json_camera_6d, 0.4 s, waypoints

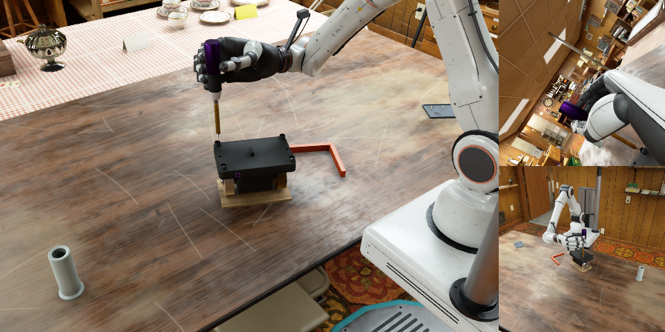R -74 -219 1040, -41 42 -81, -91 -27 32, 27, tips 22 41 176, 30 90 178, 5 89 178, -18 87 172, -39 88 155. Camera 766, 0 -80 -60
{"arm": {"position": [-0.074, -0.219, 1.040], "rotation": [0.081, -0.867, -0.491, -0.909, -0.266, 0.320], "gripper": 0.027, "thumb": [0.022, 0.041, 0.176], "index": [0.030, 0.090, 0.178], "middle": [0.005, 0.089, 0.178], "ring": [-0.018, 0.087, 0.172], "little": [-0.039, 0.088, 0.155]}}

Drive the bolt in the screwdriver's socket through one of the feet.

{"arm": {"position": [-0.074, -0.211, 1.045], "rotation": [0.094, -0.867, -0.490, -0.909, -0.275, 0.313], "gripper": 0.013, "thumb": [0.023, 0.074, 0.164], "index": [0.029, 0.072, 0.172], "middle": [0.006, 0.077, 0.173], "ring": [-0.017, 0.082, 0.170], "little": [-0.039, 0.088, 0.155]}}
